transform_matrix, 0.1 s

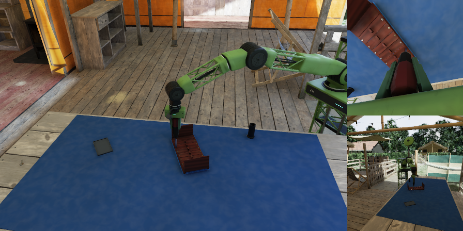R 1159 -129 166, 2 2 -100, 83 -56 0, 34. Base. Camera 1643 1026 1097, -32 -77 -56, -92 40 -3
matrix: 0.558 0.830 0.016 1.159 0.829 -0.558 0.022 -0.129 0.027 0.001 -1.000 0.166; gripper: 0.034
base: 0.000 0.000 0.000

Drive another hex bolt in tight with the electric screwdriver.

matrix: 0.558 0.830 0.018 1.159 0.829 -0.558 0.023 -0.129 0.029 0.002 -1.000 0.163; gripper: 0.001
